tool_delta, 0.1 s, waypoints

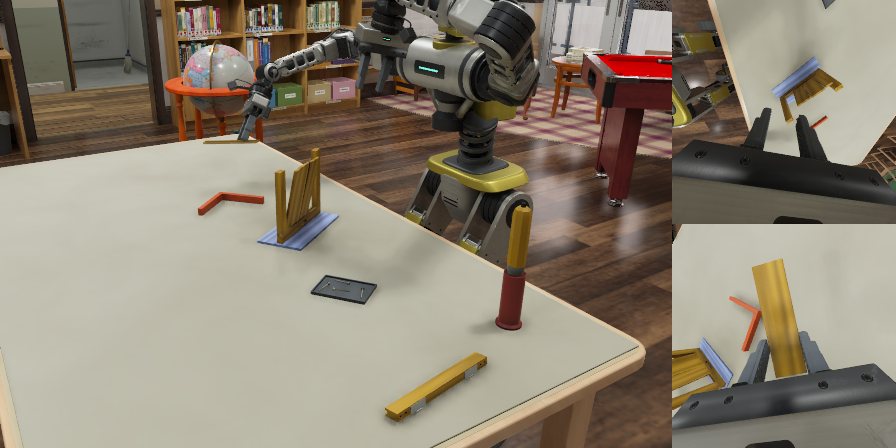R -270 479 1786, -33 80 -50, -37 37 85, 42. L 76 252 1388, -23 97 8, -94 -20 -29, 36. Base. Camera 613, 0 39 92, 100 0 0

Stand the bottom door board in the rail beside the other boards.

R463413448547523449490 L386528495518488437500 B500500500
